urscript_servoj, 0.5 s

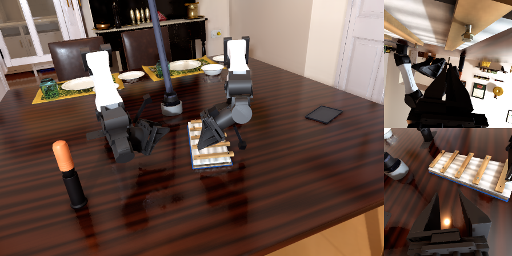R joints 2 28 106 75 35 58, 327 -129 99, -31 81 -49, 94 34 -3, 45. L joints 27 48 62 54 30 -72, 457 -41 64, -26 -83 -48, 95 -31 2, 6. Camera 1188 -324 542, -84 29 -46, 36 93 -7
servoj([0.0368, 0.4911, 1.8541, 1.3066, 0.6024, 1.0065]) # right
rq_move(103) # right
servoj([0.4657, 0.8327, 1.0860, 0.9410, 0.5273, -1.2645]) # left
rq_move(236) # left

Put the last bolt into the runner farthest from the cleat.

servoj([0.4672, 0.8426, 1.1164, 0.9122, 0.5252, -1.2679]) # left
rq_move(255) # left
